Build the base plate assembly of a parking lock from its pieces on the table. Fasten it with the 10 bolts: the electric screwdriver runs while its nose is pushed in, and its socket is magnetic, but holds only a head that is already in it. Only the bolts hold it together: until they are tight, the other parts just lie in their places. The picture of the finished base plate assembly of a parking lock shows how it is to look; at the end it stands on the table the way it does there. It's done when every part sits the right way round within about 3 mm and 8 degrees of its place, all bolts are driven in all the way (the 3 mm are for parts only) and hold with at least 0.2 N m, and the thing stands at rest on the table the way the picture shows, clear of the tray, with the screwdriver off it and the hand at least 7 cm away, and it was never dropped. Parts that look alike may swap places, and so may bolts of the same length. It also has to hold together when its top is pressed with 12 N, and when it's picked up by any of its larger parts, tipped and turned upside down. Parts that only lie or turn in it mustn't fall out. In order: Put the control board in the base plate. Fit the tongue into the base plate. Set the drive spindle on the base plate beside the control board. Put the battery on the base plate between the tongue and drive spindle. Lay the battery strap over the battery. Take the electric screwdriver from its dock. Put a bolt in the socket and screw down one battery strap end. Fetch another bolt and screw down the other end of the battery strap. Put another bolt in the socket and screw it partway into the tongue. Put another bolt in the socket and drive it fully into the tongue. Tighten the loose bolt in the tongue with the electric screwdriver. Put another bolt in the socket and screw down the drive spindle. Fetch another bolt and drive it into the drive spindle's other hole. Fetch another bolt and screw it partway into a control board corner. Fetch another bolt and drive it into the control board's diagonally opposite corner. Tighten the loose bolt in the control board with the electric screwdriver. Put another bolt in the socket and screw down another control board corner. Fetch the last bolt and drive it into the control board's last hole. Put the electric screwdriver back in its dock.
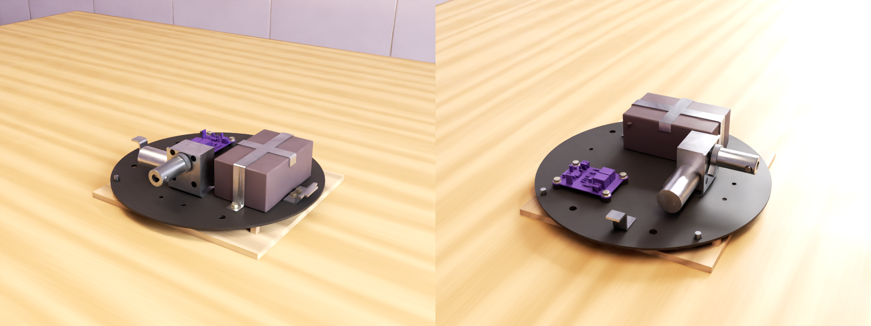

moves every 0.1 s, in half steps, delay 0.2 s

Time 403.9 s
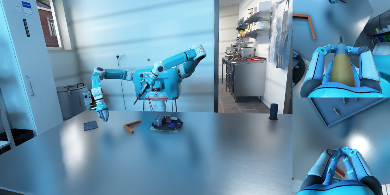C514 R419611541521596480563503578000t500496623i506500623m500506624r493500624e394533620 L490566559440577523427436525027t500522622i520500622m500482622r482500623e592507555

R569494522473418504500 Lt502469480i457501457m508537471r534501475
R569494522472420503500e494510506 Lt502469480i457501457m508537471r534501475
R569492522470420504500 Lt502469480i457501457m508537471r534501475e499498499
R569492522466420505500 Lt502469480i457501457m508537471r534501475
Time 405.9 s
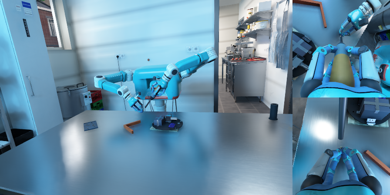C514 R483606562563575479429544446000t500496623i506500623m500506624r493500624e395549617 L512574552440577522427436525027t500522622i520500622m500482622r482500623e611513557

Lt502468479i457501457m508537471r534501475
Lt502469480i457501457m508537471r534501475
Lt502469480i457501457m508537471r534501475
Lt502469480i457501457m508537471r534501475
Lt502468479i457501457m509537471r534501475
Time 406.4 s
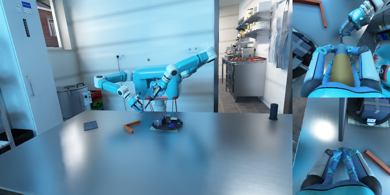C514 R483606562563575479429544446000t500496623i506500623m500506624r493500624e395549617 L511574552440577522427436525027t500522622i520500622m500482622r482500623e611513557

Lt502468479i457501457m509537471r534502475
Lt502469479i457501457m509537471r534502475
Lt502469480i457501457m509537471r534502475
Lt502469480i457501457m509537471r534502475
Lt502468479i457501457m509537471r534502475
Lt502468479i457501457m509537471r534502475
Lt502469479i457501457m509537471r534502475
Lt502469480i457501457m509537471r534502475
Lt502469480i457501457m509537471r534502475
Lt502468479i457501457m509537471r534502475
Lt502468479i457501457m509537471r534502475
Lt502469479i457501457m509537471r534502475
Lt502469480i457501457m509537471r534502475
Lt502469480i457501457m509537471r534502475
Lt502468479i457501457m509537471r534502475
Lt502468479i457501457m509537471r534502475
Lt502469479i457501457m509537471r534502475
Lt502469480i457501457m509537471r534502475
Lt502469480i457501457m509537471r534502475
Lt502468479i457501457m509537471r534502475
Lt502468479i457501457m509537471r534502475
L497496503t502469479i457501457m509537471r534502475
L491498506499498499500t502469480i457501457m509537471r534502475
L489502506497498497500t502469480i457501457m509537471r534502476
L489506506t502468479i457501457m509537471r534502475
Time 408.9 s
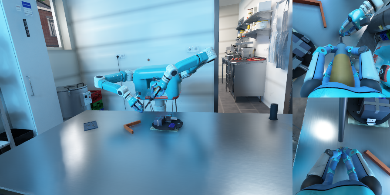C514 R483606562563575479429544446000t500496623i506500623m500506624r493500624e395549617 L510575552441578521427437525027t500522622i520500622m500482622r482500623e610512556

L491506506t502468479i457501457m509537471r534502475
R501496501 L496504504t502469479i457501457m509537471r534502475
L497500503t502469480i457501457m509537471r534502475
R500496503 L497498503t502469480i457501457m509537471r534502475
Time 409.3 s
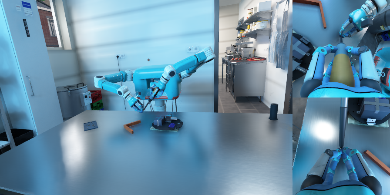C514 R483606562563575479429544446000t500496623i506500623m500506624r493500624e395549617 L508577553441578521426437525027t500522622i520500622m500482622r482500623e608512556

L500498503503496500500t502469479i457501457m509537471r534502475
L500498503507492499500t502468479i457501457m509537471r534502475
L500498503514478494500t502469479i457501457m509537471r534502475
L499498504526462492500t502469480i457501457m509537471r534502475
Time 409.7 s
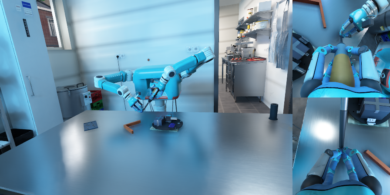C514 R483606562563575479429544446000t500496623i505500623m500506624r493500624e395549617 L508577553441578521425437521027t500522622i520500622m500482622r482500623e607512555

L499496504534452489500t502469480i457501457m509537471r534502475
L499496504537450486500t502469479i457501457m509537471r534502475
L500494503535450488500t502468479i457501457m509537471r534502475
L500494503535450488500t502468479i457501457m509537471r534502475e484470513
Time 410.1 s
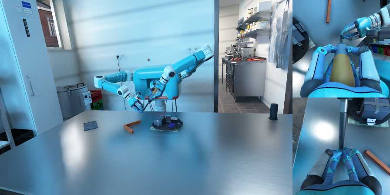C514 R483606562563575479429544446000t500496623i506500623m500506624r493500624e395549617 L508577553441578519420446475027t500522622i521500622m500482622r482500623e605508557

L500494503535448488500t502469479i457501457m509537471r534502475
L500494503537446486500t502469480i457501457m509537471r534502475
L500494503540446486500t502469479i457501457m509537471r534502475
L501492501540444486500t502469479i457501457m509537471r534502475
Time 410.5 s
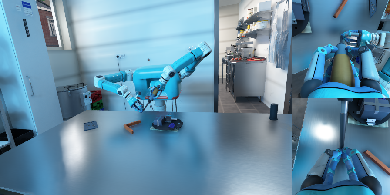C514 R483606562563575479429544446000t500496623i505500623m500506624r493500624e395549617 L508577554441579518434467432027t500522622i521500622m500482622r482500623e602502559

Lt502469479i457501457m509537471r534502475
L500494503490514504500t502469479i457501457m509537471r534502475
L501496501469544511500t502469479i457501457m509537471r534502475
L503498500460554514500t502469479i457501457m509537471r534502475
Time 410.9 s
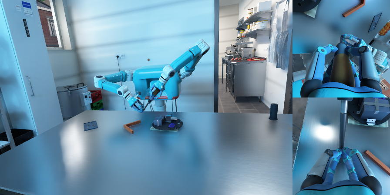C514 R483606562563575479429544446000t500496623i506500623m500506624r493500624e395549617 L507577554441579518443475422027t500523622i521500622m500482622r482500623e600500560

L501496501459556515500t502469479i457501457m509537471r534502475
L503496503460556514500t502469479i457501457m509537471r534502475
L503496500460554514500t502469479i457501457m509537471r534502475
L503496500462554515500t502469479i457501457m509537471r534502475
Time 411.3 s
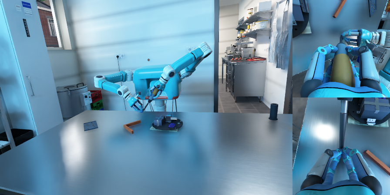C514 R483606562563575479429544446000t500496623i505500623m500506624r493500624e395549617 L508577554441578519422451462027t500522622i521500622m500482622r482500623e604505558

L501496501462554515500t502469479i457501456m509537471r534502475
R499498501 L501496501460554514500t502469479i457501457m509537471r534502475e506520492
L500496500460554514500t502469479i457501457m509537471r534502475
R497500503 L500496500462554515500t502469479i457501457m509537471r534502475
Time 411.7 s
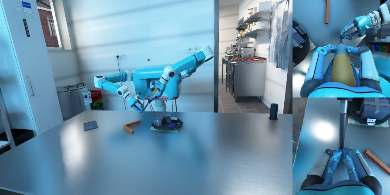C514 R483606562563575479429544446000t500496623i506500623m500506624r493500624e395549617 L508577553441578520424438518027t500523622i520500622m500482622r482500623e606511556

R496502504 L503494500463554514500t502469479i457501457m509537471r534502475
R493504504 L501492499460554514500t502469479i457501457m509537471r534502475
R490508504 L500492500463552514500t502469479i457501457m509537471r534502475
R490512504 L501496501467548512500t502469480i457501457m509537471r534502475e501514496
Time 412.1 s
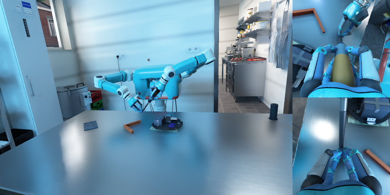C514 R481607562563575479429544446000t500496623i505500623m500506624r493500624e394549618 L507577553441578521447443563027t500522622i520500622m500482622r482500623e608516554

R484512507 L501496501476534510500t502469480i457501457m509537471r534502475
R477508511e487498515 L500496503487516504500t502469480i457501457m509537471r534502475
R473504512 Lt502469479i457501456m509536471r534502475
R472500511 Lt502469479i457501456m509536471r534502475
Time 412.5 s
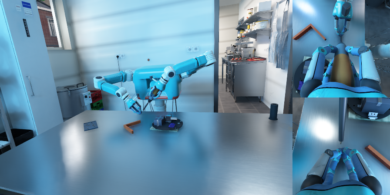C514 R478610563563575479429544446000t500496623i505500623m500506624r493500624e392550620 L507577552442578522465452580027t500523622i520500622m500482622r482500623e609519553

R479498510 Lt502469480i457501457m509536471r534502475
Lt502469480i457501457m509537471r534502475
Lt502469480i457501457m509536471r534502475
Lt502469479i457501456m509536471r534502475
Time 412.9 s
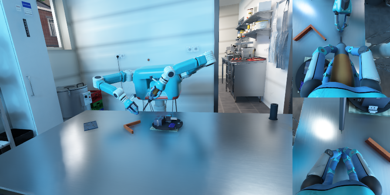C514 R474610565563575479429544446000t500496623i505500623m500506624r493500624e390550624 L507577553442578522465452580027t500523622i520500622m500482622r482500623e608519553

Lt502469479i457501456m509536471r534502475
Lt502469479i457501456m509536471r534502475
Lt502469480i457501457m509536471r534502475
Lt502469480i457501457m509536471r534502475
Lt502469480i457501457m509536471r534502475
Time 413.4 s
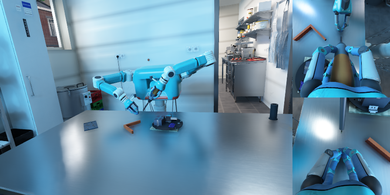C514 R474610565563575479429544446000t500496623i505500623m500506624r493500624e390550624 L507577553442578522465452580027t500523622i520500622m500482622r481500623e608519553

Lt502469479i457501456m509536471r534502475
Lt502469479i457501456m509536471r534502475
Lt502469480i457501457m509536472r534502476
Lt502469480i457501457m509536471r534502475
Lt502469479i457501456m509536471r534502475
Lt502469479i457501456m509536471r534502475
Lt502469480i457501457m509536472r534502476
Lt502469480i457501457m509536471r534502475
